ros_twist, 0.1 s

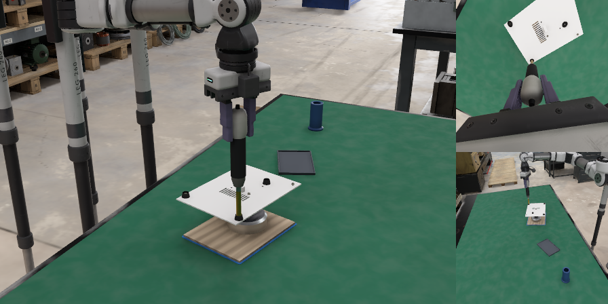R 708 -363 280, 0 0 -100, 50 87 0, 35. Base. Camera 1153 -1236 670, -43 81 -40, 88 47 -1

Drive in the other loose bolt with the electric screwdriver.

twist: {linear: {x: 0.000, y: 0.000, z: 0.000}, angular: {x: 0.00, y: 0.00, z: 0.00}}
gripper: {position: 0.025}
cmd_vel: {linear: {x: 0.000, y: 0.000}, angular: {z: 0.00}}
